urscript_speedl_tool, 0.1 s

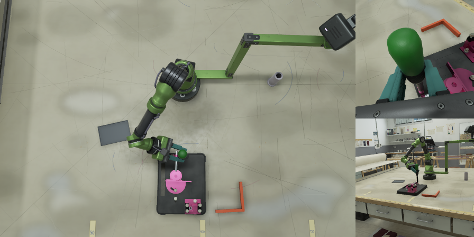R 24 1194 65, 81 55 -22, -26 -1 -97, 36. Camera 1364, 1 98 18, 100 -1 0

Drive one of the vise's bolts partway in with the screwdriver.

speedl(in_tool([0.000, 0.000, 0.000, 0.00, 0.00, 0.00]), a=5)
rq_move(200)
